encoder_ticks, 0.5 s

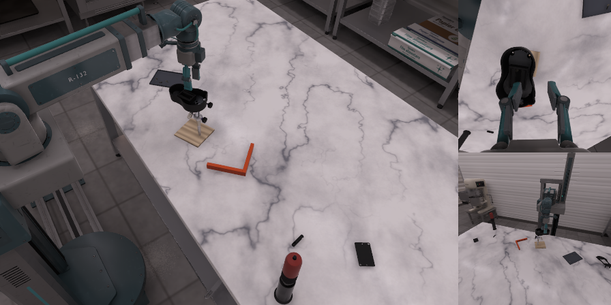R joints -6 91 34 34 0 -91 62, 576 52 207, 0 0 -100, 83 55 0, 47. Torso joints 691. Base. Camera 137 -810 972, 36 54 -76, 83 -56 0
1983,3088,34,34,2046,1009,2755,47,691,0,0,2048

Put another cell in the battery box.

1981,3066,36,36,2046,1030,2887,47,691,0,0,2048
